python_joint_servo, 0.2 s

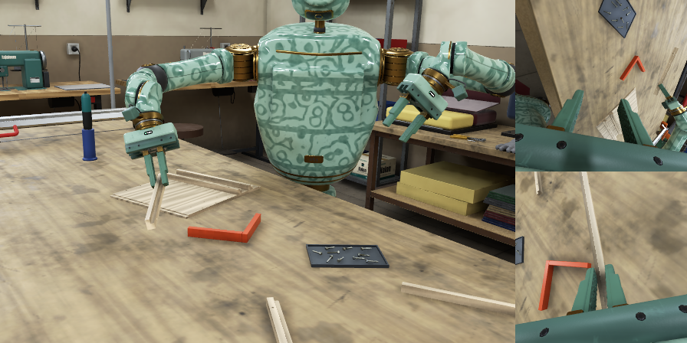R joints 92 52 -79 71 -107 61 -5, 715 -343 111, 53 29 -80, 16 -96 -24, 13. L joints 97 57 -72 106 -100 77 47, 565 177 215, 26 -58 -77, 28 -71 64, 50. Torso joints 209. Base. Camera 1797 -40 439, -96 -8 -26, -9 100 2
right.servo_j([1.605, 0.899, -1.371, 1.235, -1.864, 1.070, -0.093])
right.gripper.move(0.013)
left.servo_j([1.696, 0.996, -1.255, 1.847, -1.738, 1.336, 0.827])
left.gripper.move(0.050)
torso.move(0.209)
base.move(0.000, 0.000, 0.000)

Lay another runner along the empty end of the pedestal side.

right.servo_j([1.579, 0.943, -1.349, 1.416, -1.859, 1.066, 0.032])
right.gripper.move(0.001)
left.servo_j([1.631, 0.994, -1.219, 1.852, -1.710, 1.229, 0.886])
